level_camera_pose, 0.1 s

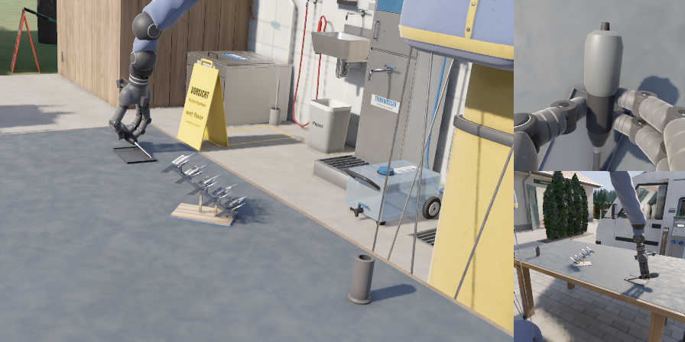R -371 597 2036, -21 96 19, 65 -1 76, 25, tips 0 -23 176, 15 24 178, -15 24 177. Base. Camera 657, 3 32 95, 100 -8 0
R407649759479596519565499576025t500500500i500500500m500500500 B500500500

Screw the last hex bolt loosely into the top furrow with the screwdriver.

R409649757479596519565499576010t500520492i500482494m500485495
